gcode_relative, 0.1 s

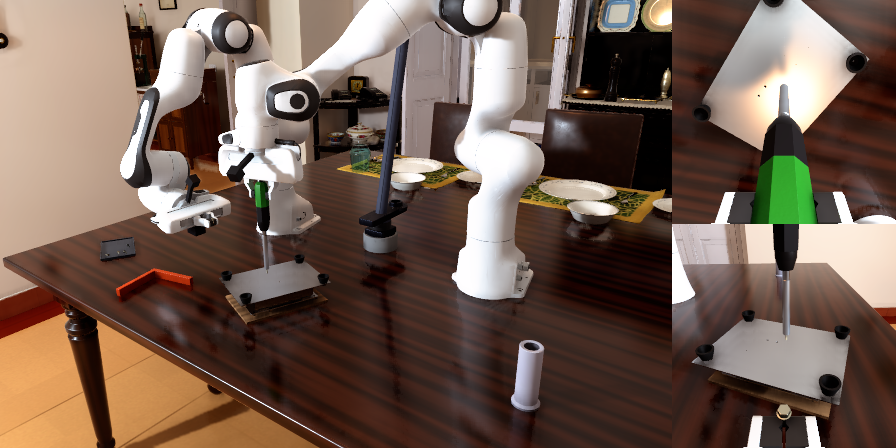R 420 -238 155, 4 99 -10, 100 -4 0, 2. L 429 -29 270, 2 0 -100, 23 -97 0, 28. Camera 1250 855 632, -73 -59 -35, -63 78 -2

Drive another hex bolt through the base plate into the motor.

T1 G91 G1 X0.0 Y0.0 Z0.0 A0.0 B0.0 C0.0 S0.0
T2 G91 G1 X-8.2 Y7.4 Z-0.4 A0.0 B0.0 C0.0 S0.0
